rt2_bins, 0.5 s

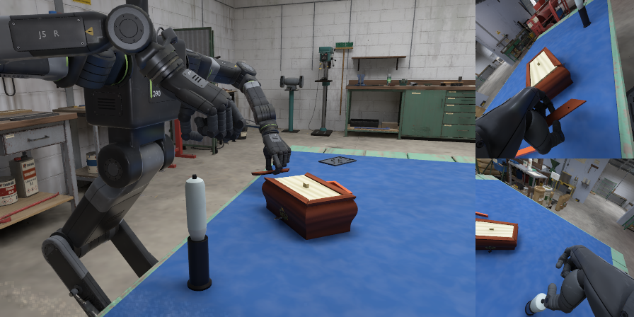R 383 -335 278, -4 25 -97, 99 17 0, 20, tips 17 23 106, 17 71 108, 7 44 74, -10 40 67, -21 39 60. L 344 216 66, 5 -5 -100, -64 77 -7, 8, tips 18 -31 106, 18 -62 108, 6 -45 63, -10 -43 56, -22 -42 51. Base. Camera 649 -895 401, -35 91 -24, 93 36 -1

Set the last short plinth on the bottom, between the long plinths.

0 128 128 128 128 128 128 201 128 128 128 128 128 128 128 128 128 128 128 128 128 128 128 156 89 172 108 112 133 255 128 128 128 128 128 128 128 128 128 128 128 128 128 128 128 128 128 128
